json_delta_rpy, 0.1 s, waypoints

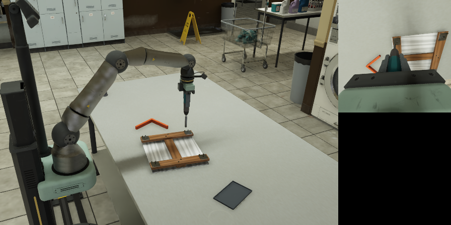R 654 78 198, 0 0 -100, -15 -99 0, 27. Base. Camera -22 -1293 919, 35 82 -45, 92 -39 0

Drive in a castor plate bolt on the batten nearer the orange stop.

{"arm": {"position": {"x": -4.0, "y": 2.3, "z": -9.8}, "rotation": {"roll": 0.1, "pitch": 0.1, "yaw": 0.0}, "grip": 0.15}, "base": {"forward": -0.1, "left": 0.3, "turn_left": 0.0}}
